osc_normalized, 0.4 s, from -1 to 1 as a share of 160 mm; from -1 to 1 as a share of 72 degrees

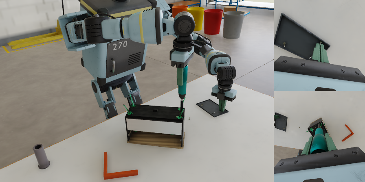R 599 -98 325, -1 0 -100, 42 -91 -1, 36. L 557 257 15, 0 -1 -100, 98 18 0, 2. Base. Camera 1143 -685 716, -72 50 -48, 60 80 -7

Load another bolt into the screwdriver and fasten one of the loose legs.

[0.001, 0.041, -0.004, 0.000, 0.000, 0.000, 1.00, 0.000, 0.000, 0.000, 0.000, 0.000, 0.000, 1.00, 0.000, 0.000, 0.000]
